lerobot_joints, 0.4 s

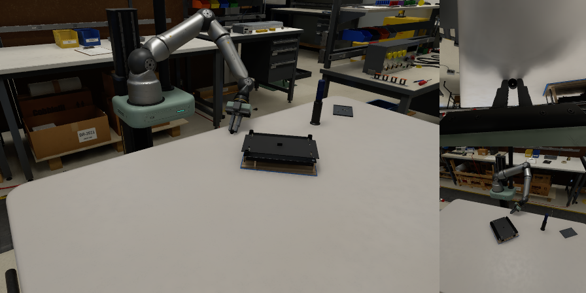R joints -102 63 -46 114 5 43 119, 319 276 18, 38 -60 -70, 85 53 0, 16. Torso joints 496. Base. Camera 1297 -514 576, -72 53 -46, 59 81 1
{"j1.pos": -102.0, "j2.pos": 62.8, "j3.pos": -46.0, "j4.pos": 113.7, "j5.pos": 5.3, "j6.pos": 42.7, "j7.pos": 119.2, "grip.pos": 14, "t1.pos": 496.5, "forward.pos": 0.0, "left.pos": 0.0, "turn_left.pos": 0.0}

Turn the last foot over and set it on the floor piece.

{"j1.pos": -102.5, "j2.pos": 54.8, "j3.pos": -50.2, "j4.pos": 115.6, "j5.pos": 2.6, "j6.pos": 46.1, "j7.pos": 115.7, "grip.pos": 0, "t1.pos": 496.5, "forward.pos": 0.0, "left.pos": 0.0, "turn_left.pos": 0.0}
